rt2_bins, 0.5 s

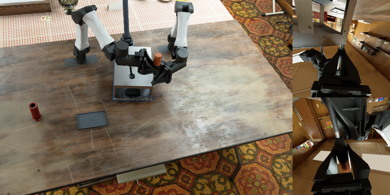R 443 28 1005, 31 95 -1, -95 31 -1, 36. L 443 30 901, 30 -95 -10, 95 30 0, 9. Camera 1401 -410 2071, -58 25 -78, 29 95 9

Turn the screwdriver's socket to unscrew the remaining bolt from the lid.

0 128 128 128 128 128 128 167 127 128 128 128 130 202 255
